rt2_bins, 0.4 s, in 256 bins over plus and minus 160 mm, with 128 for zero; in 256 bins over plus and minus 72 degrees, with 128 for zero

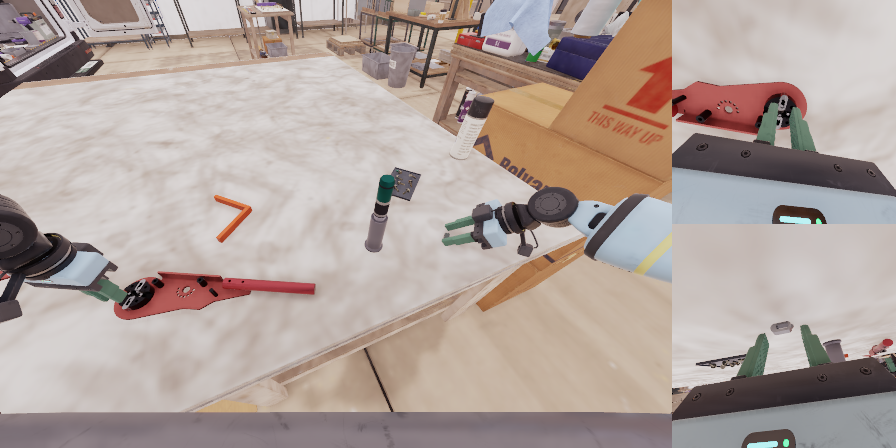R 578 -299 23, 29 60 -75, -90 43 0, 46. L 393 439 65, 0 0 -100, 7 100 0, 18. Base. Head 0 49. Camera 211 0 487, 65 0 -76, 0 -100 0

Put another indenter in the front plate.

0 128 128 123 128 128 128 149 128 128 128 128 128 128 212 128 128 128 128 128
